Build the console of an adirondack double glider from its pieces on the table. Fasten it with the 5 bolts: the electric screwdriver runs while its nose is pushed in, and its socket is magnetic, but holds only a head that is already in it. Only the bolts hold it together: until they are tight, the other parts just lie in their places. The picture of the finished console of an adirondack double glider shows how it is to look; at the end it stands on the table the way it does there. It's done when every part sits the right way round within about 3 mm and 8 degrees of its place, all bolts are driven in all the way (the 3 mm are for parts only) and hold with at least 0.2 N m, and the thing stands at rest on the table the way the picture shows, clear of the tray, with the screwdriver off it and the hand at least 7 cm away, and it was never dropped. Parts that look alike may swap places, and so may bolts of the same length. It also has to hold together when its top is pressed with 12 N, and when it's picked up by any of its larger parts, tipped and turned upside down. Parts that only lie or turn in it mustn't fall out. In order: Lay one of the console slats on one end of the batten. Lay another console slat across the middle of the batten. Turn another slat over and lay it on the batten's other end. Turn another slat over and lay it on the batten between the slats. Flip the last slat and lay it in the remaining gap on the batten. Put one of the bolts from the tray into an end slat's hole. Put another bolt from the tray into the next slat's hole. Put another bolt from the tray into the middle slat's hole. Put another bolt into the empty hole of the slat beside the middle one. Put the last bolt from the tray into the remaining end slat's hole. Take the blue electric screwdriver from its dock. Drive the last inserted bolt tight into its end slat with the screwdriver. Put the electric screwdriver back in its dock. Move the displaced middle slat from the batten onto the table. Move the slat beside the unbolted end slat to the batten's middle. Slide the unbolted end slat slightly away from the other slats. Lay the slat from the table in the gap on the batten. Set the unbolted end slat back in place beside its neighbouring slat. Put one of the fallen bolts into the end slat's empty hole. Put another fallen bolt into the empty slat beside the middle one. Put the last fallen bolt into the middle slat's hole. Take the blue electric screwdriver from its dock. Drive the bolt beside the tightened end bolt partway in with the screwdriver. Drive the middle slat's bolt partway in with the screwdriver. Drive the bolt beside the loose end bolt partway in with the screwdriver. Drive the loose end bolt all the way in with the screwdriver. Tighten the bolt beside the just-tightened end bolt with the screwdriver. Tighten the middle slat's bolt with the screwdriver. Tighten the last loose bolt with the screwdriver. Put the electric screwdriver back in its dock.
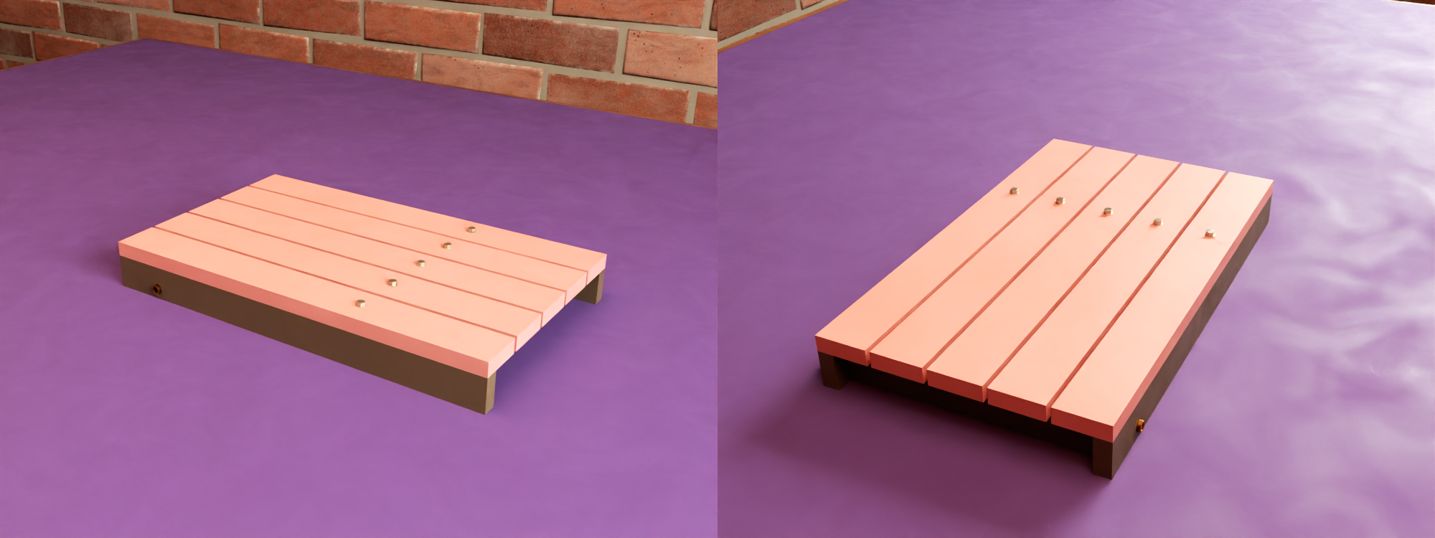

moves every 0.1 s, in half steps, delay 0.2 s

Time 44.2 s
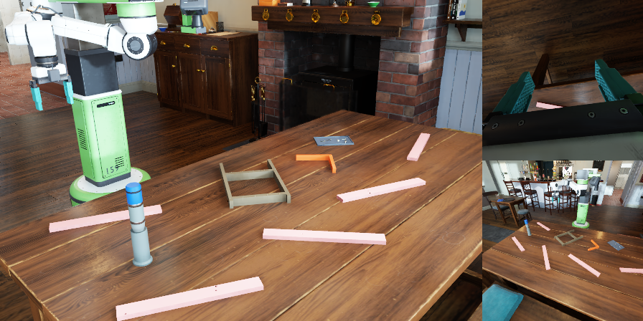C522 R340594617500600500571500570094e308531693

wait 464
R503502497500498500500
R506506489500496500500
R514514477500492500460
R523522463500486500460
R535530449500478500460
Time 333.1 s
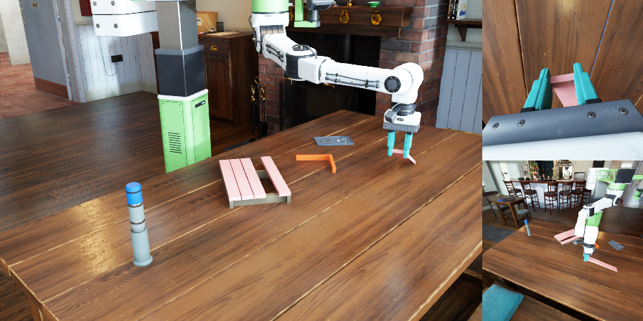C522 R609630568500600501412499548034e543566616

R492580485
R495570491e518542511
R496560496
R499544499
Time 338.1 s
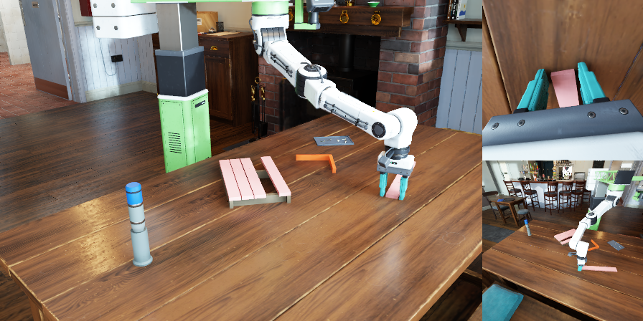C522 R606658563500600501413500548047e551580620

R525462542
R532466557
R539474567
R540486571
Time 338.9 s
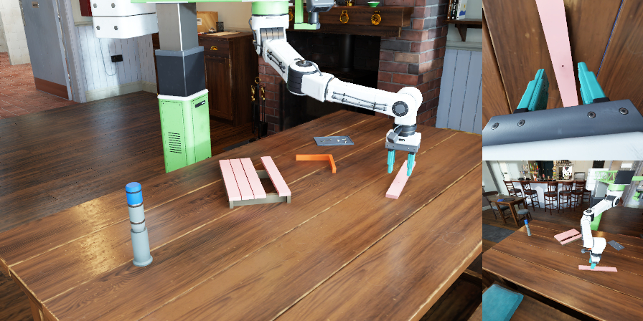C522 R618648585500600500413500549047e544576617

R516504526
R509502513
hold
hold
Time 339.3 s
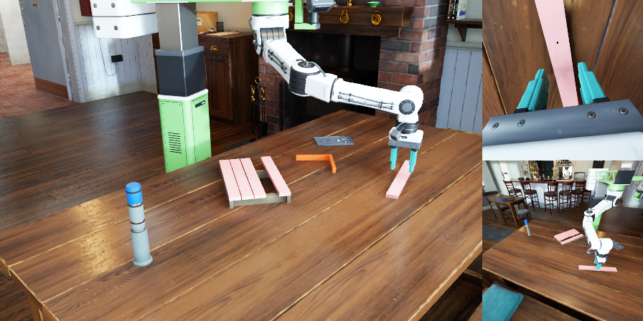C522 R623649593500600500413500549047e545577618

hold
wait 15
R500504503
R501508504
R505516509
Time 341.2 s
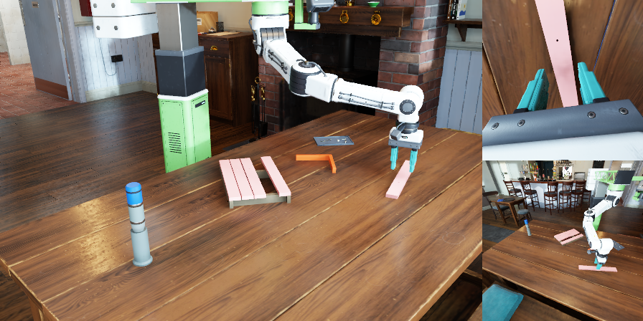C522 R623649593500600501413500548047e546577618

R508522512
R505526512
R503526506
R500520503
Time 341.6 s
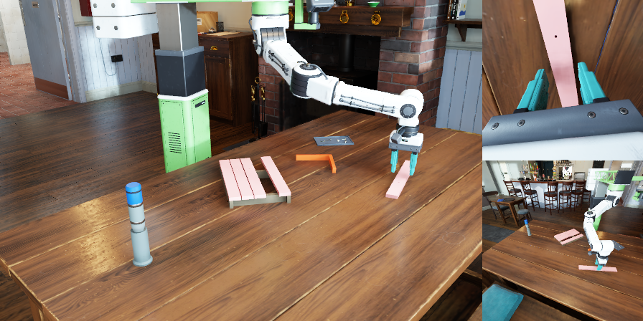C522 R624653595500600501412499548047e547579619

R500514503
hold
R500502500
R500500500500500500460
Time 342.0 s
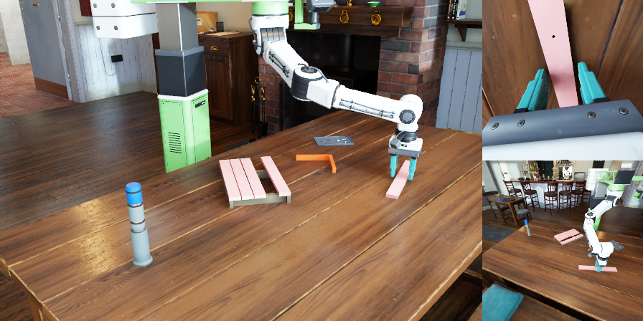C522 R624657596500600501413499548047e547581619

R500498500500500500460
R500498500500500500460
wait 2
R500500500500500500460
hold
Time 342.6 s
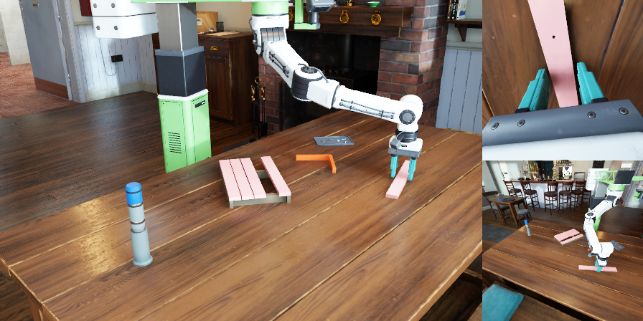C522 R624657596500600501413499548040e547582620

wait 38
R500498500
R500490500
R500478500
R500462500
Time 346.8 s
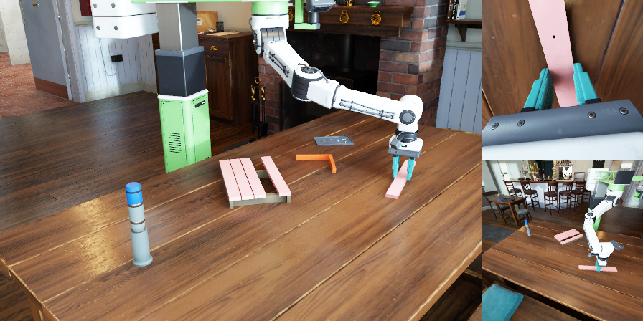C522 R624657596500600501413499549034e548582620

R494450500500496500500
R486446499500488500500
R475448499500478500500
R460460501500464500500
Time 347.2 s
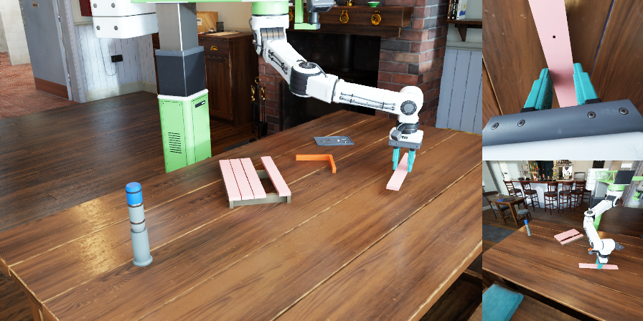C522 R623649595500600500411500546034e546578618

R448470502500452500500
R439482501500442500500
R433488501500438500500
R432492502501436501500
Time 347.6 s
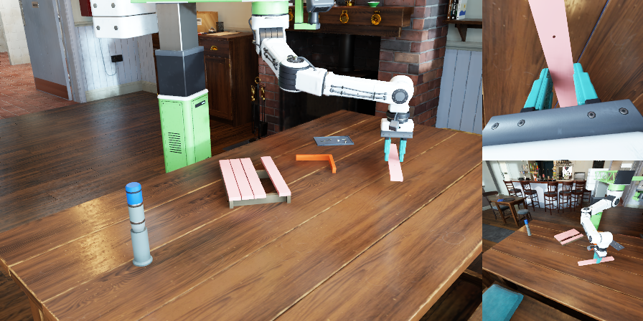C522 R614641595500600500402500519034e536573615

R432490502501436501500
R433490501500436500500
R433490501500436500500
R433492501501436501500
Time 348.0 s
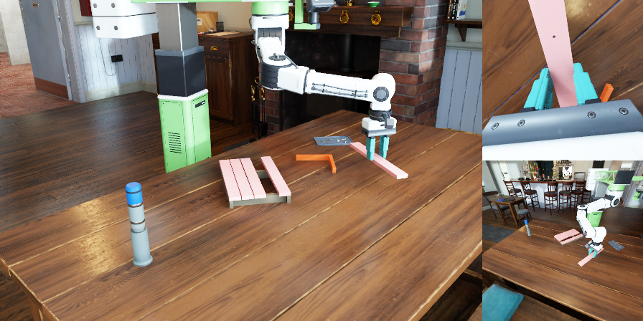C522 R600639596500600500404500471034e522571614

R433492501501436501500
R433492501500436500500
R432492502500436500500e434496514
R432492502500436500500
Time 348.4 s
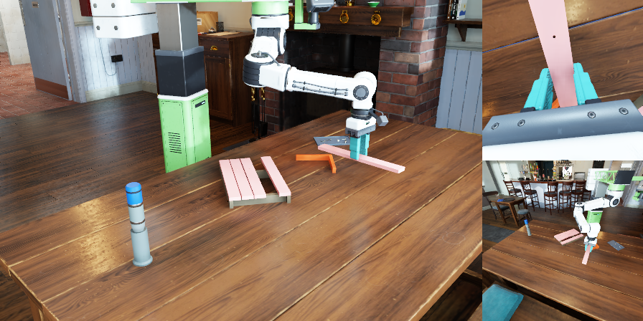C522 R586638596500600500429500430034e508569615

R432494502501436501500
R432498502501436501500
R432502502501436501500
R433500501500436500500
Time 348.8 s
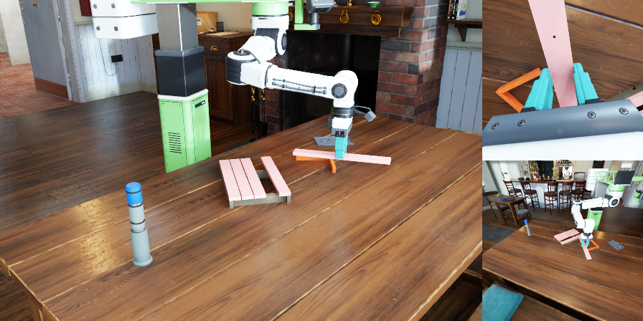C522 R571637596500600500469500405034e494567618

R435500502500436500500
R433502504501438499500
R432504502503438500500
R431504501501436501500
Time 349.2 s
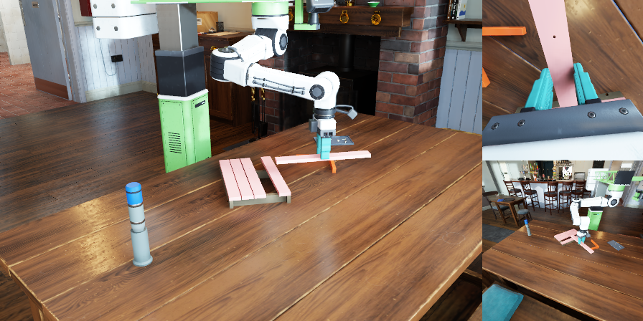C522 R557637596500600500517500401034e482565623

R433504501500436500500
R431504501500436500500
R431504501500436500500
R431506501500436500500
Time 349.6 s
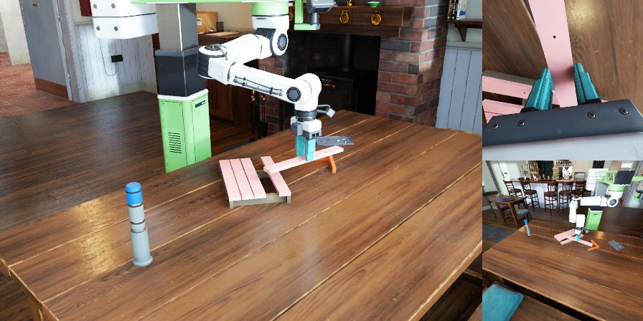C522 R542638596500600501560501420034e470564629

R431508501500436500500
R431508501500436500500
R433508501500436500500
R436508501500438500500
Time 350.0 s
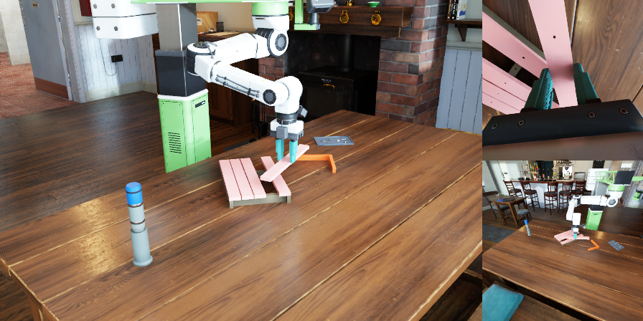C522 R527640596500600501590500456034e460562637

R441512500500442500500e470504535
R450514502499452501500
R463518501499464501500
R477516502501478501500
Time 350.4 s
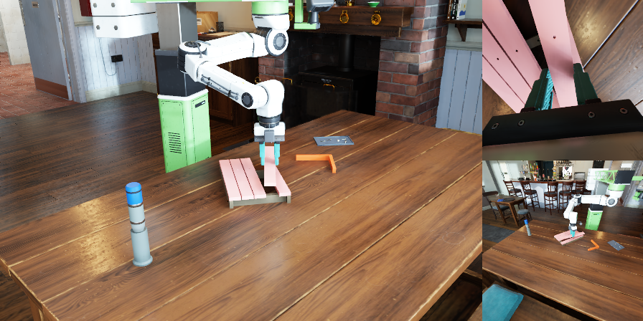C522 R514642596500600501600500499034e452562645

R490508501500490500500
R496504501
hold
R500498500
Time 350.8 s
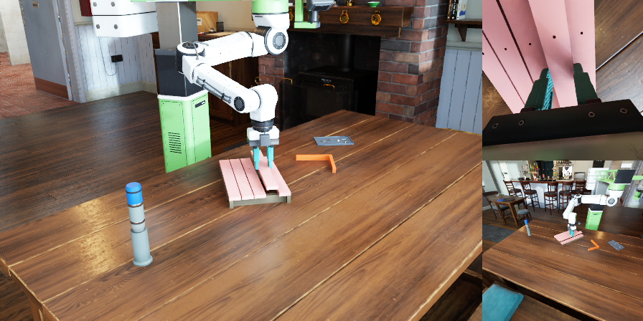C522 R510645596500600500599500513034e450563648

hold
hold
hold
R500498500500498500500
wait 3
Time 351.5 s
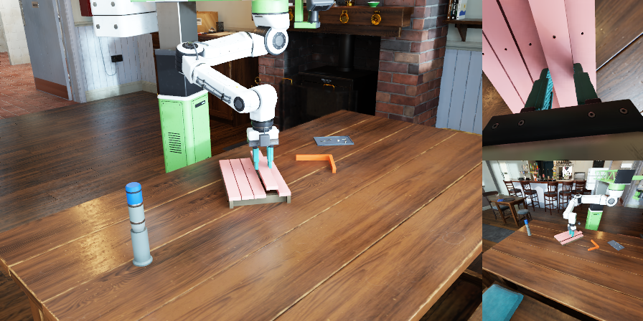C522 R510646596500600500599500514034e450563648

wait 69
R500500500
R499502499
R499504496
R499504496
R500506494
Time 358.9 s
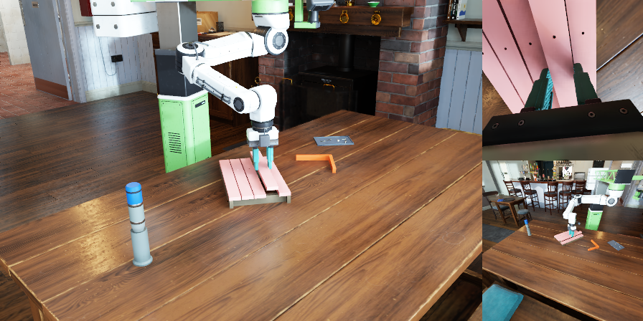C522 R510646596500600500599500514034e450563648

R500508494
R502508496
R501508499
R500508500
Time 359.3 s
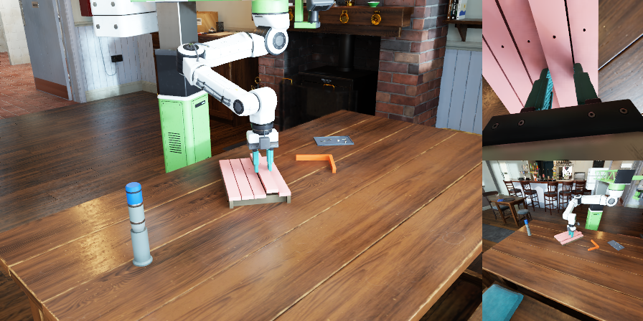C522 R510648595500600500599500514034e451564648

R500508500
R500508500
R500506500
R500504500
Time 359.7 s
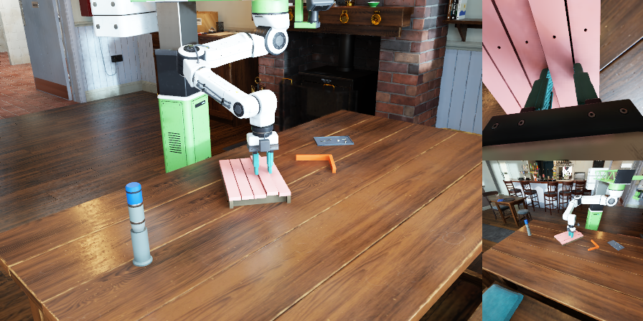C522 R510650595500600500599500514034e451565647

R501502499
R500498500
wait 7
R500500500500500500514
R500500500500500500508
hold
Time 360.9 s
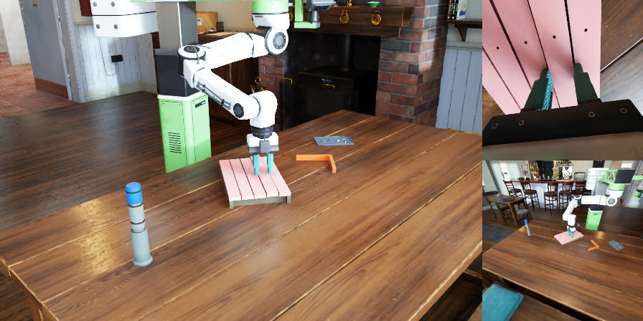C522 R510650595500600500599500514034e451566647

hold
hold
hold
hold
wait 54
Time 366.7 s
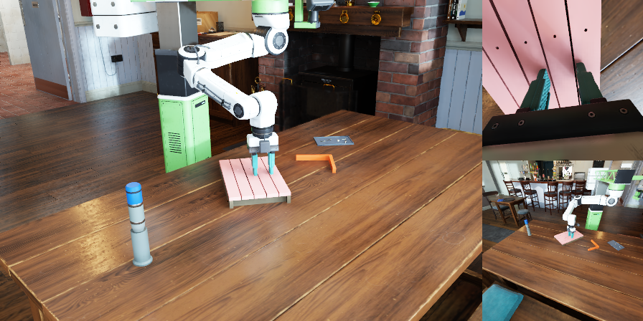C522 R510650595500600500599500514042e451566647

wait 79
R500496500
R500490500
R504480504503500500500
R512470513504502502500
R523466528507502502476
R536468546511502501500
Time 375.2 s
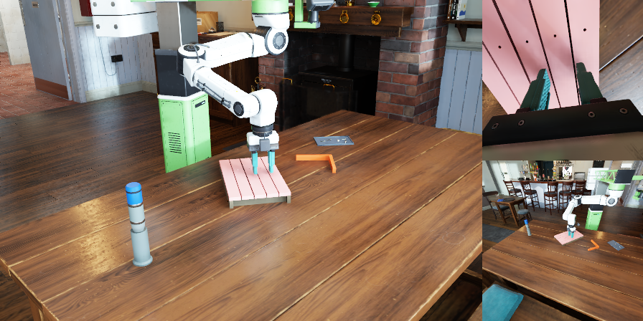C522 R510648595500600501599500514042e451564647

R551474559517504501500
R560480570520504501500
R564482577521504503500
R565484581521504503500
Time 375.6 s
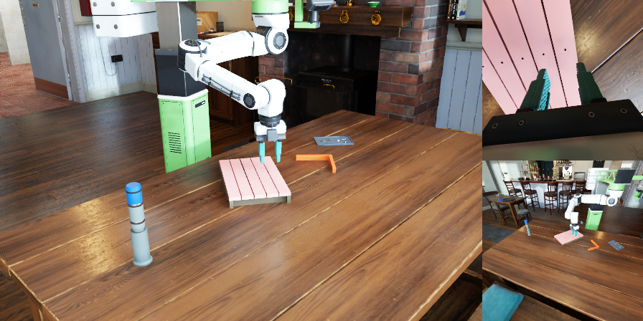C522 R517642604499600509599500512042e453560645

R567486580523504501500e530516470
R567488580523504501500
R567488580523506501500
R568490579523506501500
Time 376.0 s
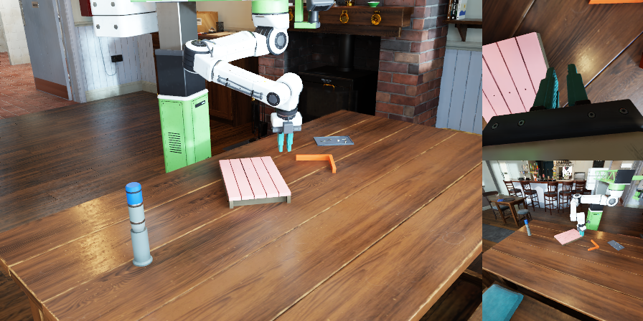C522 R531638621497597524600500509018e459561639

R568496579524504500500
R568496579524504500500
R567496577523504501500
R568498576521504500500
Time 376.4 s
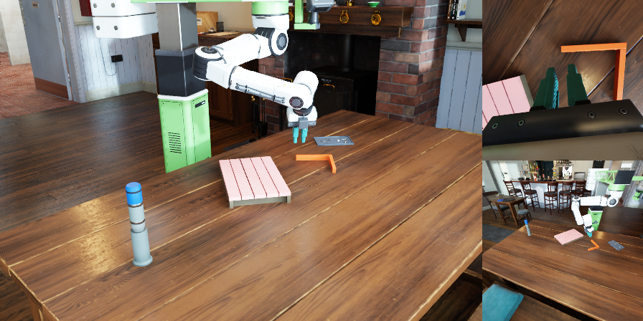C522 R545636638497592540600500506018e468566632

R568502576521506500500
R570504577521506500500
R570506577523504498500
R570506577523504498500e558560493
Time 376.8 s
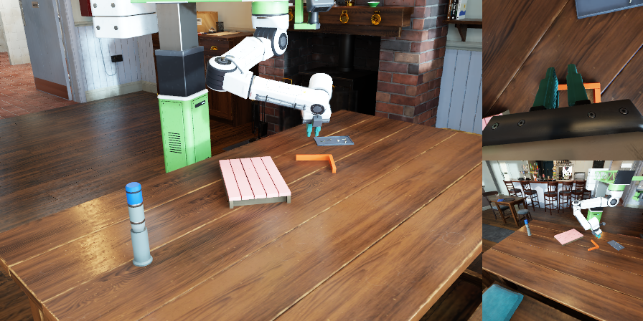C522 R560636655498584554600501502018e479574626

R567508577521506500500
R568508579521506500500
R565512576521504500500
R563516570520504498500
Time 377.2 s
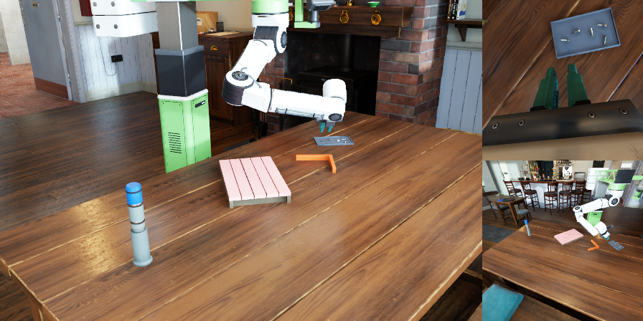C522 R574637671500574567600501499018e492586623

R552524558516504497500
R537534544511504498500
R523540528507502499500
R511540515
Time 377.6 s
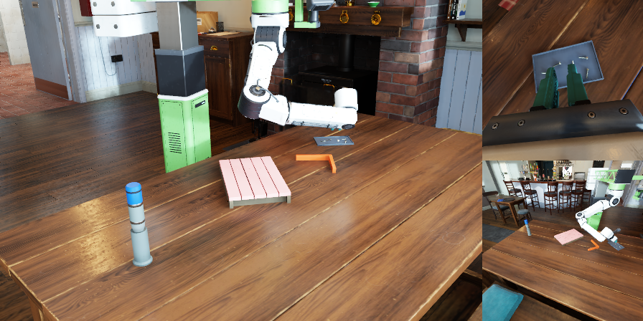C522 R587641686502564577600501496018e505597625

R503534506
R499524501
R499512499
R499504499
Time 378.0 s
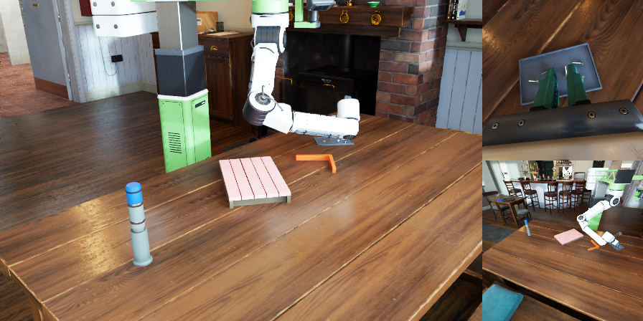C522 R590650690503561579600501496018e508604627

hold
R500500500
hold
hold
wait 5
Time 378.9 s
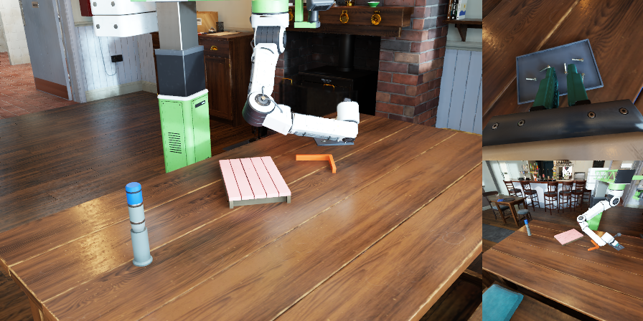C522 R590651690503561579600500496018e508604628

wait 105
R500500500500500500494
R500500503
R501502504
R501506507500500500504
R504510510500498500514
R504510513
R505510514
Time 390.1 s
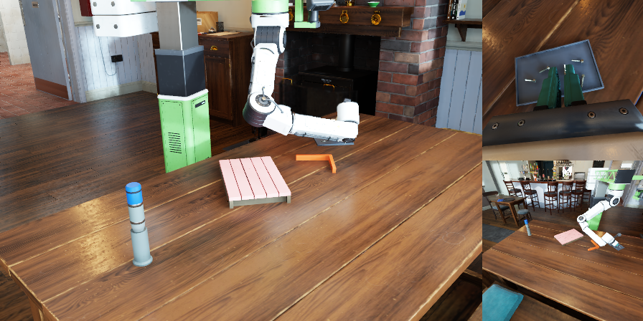C522 R591652691503561579600500496012e508605628

R504510513
R502508511500500500503
R501506507501500499491
R501506504
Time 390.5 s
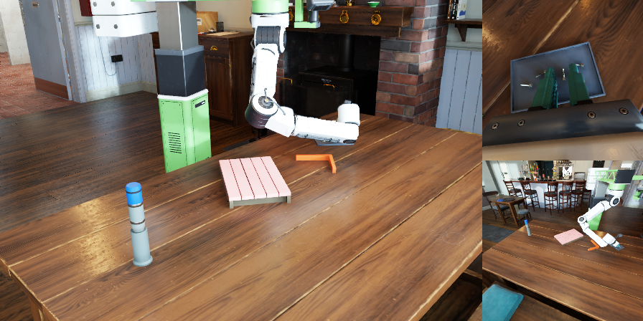C522 R591655694502561579600500497025e510606629

R500506503
hold
hold
R499500499499500501488
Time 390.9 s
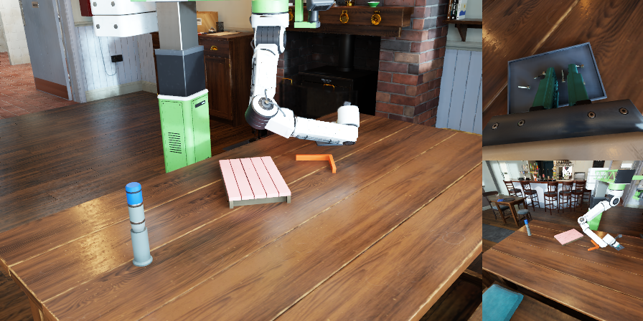C522 R592656695503561579600500497015e510607630

hold
R500500500500500500500
hold
hold
